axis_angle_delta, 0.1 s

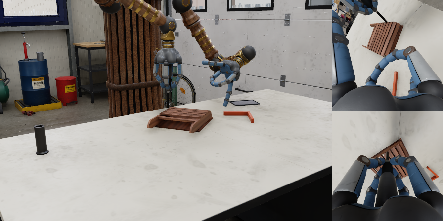R 509 -152 935, 0 -1 -100, 70 71 0, 26, tips 0 -25 180, 24 -1 180, 0 21 179, -22 0 180. L 558 97 908, 0 -85 -53, -100 1 -1, 0, tips 0 7 161, 141 0 162, 0 -7 162, -138 0 163. Base. Camera 1903 -1074 1266, -81 53 -27, 55 84 -2

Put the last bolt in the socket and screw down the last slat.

right position: -0.1 -0.2 -1.8; rotation: 0.81 0.05 -0.58 0.3; gripper: 1.1; thumb: 0.0 0.3 -0.1; index: -0.3 0.0 -0.1; middle: 0.0 -0.2 -0.1; ring: 0.3 0.0 -0.1
left position: 0.4 -1.2 0.3; rotation: -0.80 0.41 0.43 1.9; thumb: 0.0 -0.2 -0.2; index: 0.0 0.0 -0.1; middle: 0.0 0.3 -0.2; ring: 0.0 0.0 0.0
base: 0.0 0.0 0.0
